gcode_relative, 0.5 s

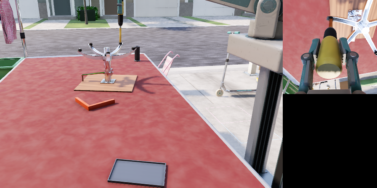R 598 -520 379, 0 -1 -100, 30 95 -1, 34. Base. Camera 782 954 456, -19 -91 -36, -98 20 0

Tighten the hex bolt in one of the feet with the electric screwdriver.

G91 G1 X0.0 Y0.0 Z0.0 A0.0 B0.0 C0.0 S19.9
